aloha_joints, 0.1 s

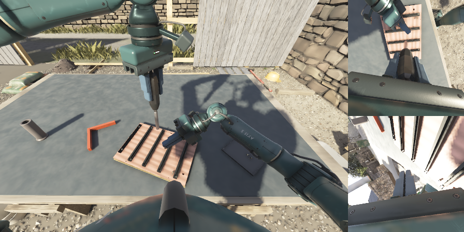R joints 41 28 -50 101 -85 71 42, 391 28 110, -23 81 -53, 2 -54 -84, 2. L joints 113 24 -87 96 113 -99 -55, 413 55 316, -1 0 -100, -77 63 1, 30. Torso joints 336. Base. Head 0 43. Camera 112 0 510, 73 0 -68, 0 -100 0
[1.976, 0.413, -1.524, 1.670, 1.977, -1.735, -0.959, 0.27, 0.717, 0.480, -0.864, 1.765, -1.479, 1.244, 0.742, 0.01, 0.336, 0.000, 0.000, 0.000, 0.002, 0.749]

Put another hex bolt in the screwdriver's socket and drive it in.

[1.986, 0.394, -1.512, 1.675, 1.991, -1.737, -0.931, 0.00, 0.706, 0.479, -0.849, 1.727, -1.390, 1.257, 0.943, 0.00, 0.336, 0.000, 0.000, 0.000, 0.000, 0.749]
